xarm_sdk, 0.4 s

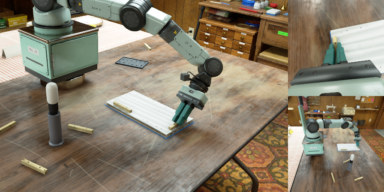R 593 48 35, -4 -71 -70, -100 5 0, 10. Camera 1155 -823 655, -57 68 -46, 75 66 5
arm.set_servo_cartesian([592.9, 47.5, 34.5, 179.8, -45.3, -92.9])
arm.set_gripper_position(92)

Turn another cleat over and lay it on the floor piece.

arm.set_gripper_position(218)
